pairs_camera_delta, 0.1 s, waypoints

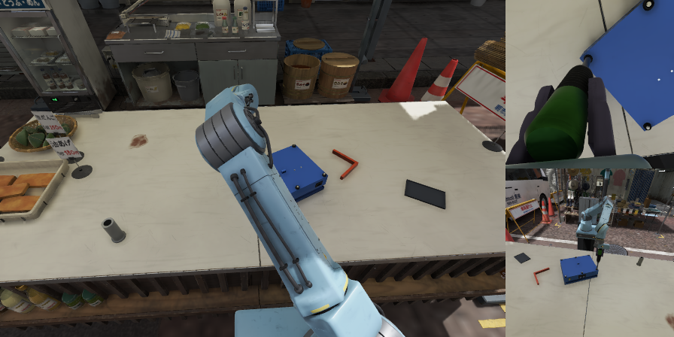R -29 -119 882, 1 41 91, 100 0 -1, 31. Base. Camera 801, 0 -70 -72

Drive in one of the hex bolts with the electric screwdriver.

position x=-1 y=+4 z=+6 rotation rx=-0.3 ry=-0.2 rz=-0.5 grip=-30 | base forward=+0 left=+0 turn_left=+0.0
